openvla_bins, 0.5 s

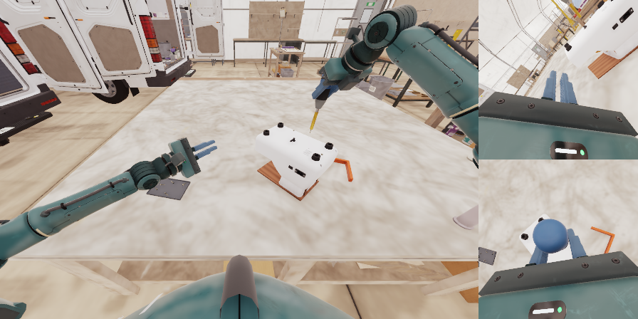R 268 -212 516, -13 22 97, 98 -13 16, 36. L -90 -46 526, 76 -43 50, 31 90 30, 10. Base. Head 0 40. Camera 524, 0 -77 -64

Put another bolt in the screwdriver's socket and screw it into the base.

130 135 134 128 128 128 61 103 131 132 191 112 164 23 128 128 128 128 128
